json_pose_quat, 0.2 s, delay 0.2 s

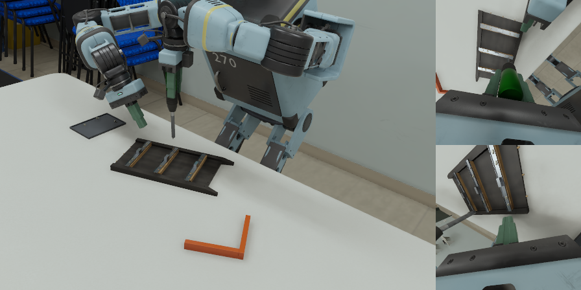R 431 -98 833, -16 50 -85, 27 -81 -52, 0. L 415 12 970, 0 0 -100, -93 -38 0, 31. Base. Camera 1242 784 1461, -70 -51 -50, -63 77 8
{"right": {"position": [0.431, -0.098, 0.833], "rotation": [0.269, -0.950, -0.155, 0.040], "gripper": 0.000}, "left": {"position": [0.415, 0.012, 0.970], "rotation": [0.001, 0.830, -0.557, -0.001], "gripper": 0.031}, "base": [0.000, 0.000, 0.000]}

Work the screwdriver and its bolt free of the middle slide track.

{"right": {"position": [0.432, -0.095, 0.837], "rotation": [0.284, -0.951, -0.116, 0.036], "gripper": 0.046}, "left": {"position": [0.420, 0.012, 0.971], "rotation": [-0.001, 0.849, -0.528, 0.002], "gripper": 0.000}}
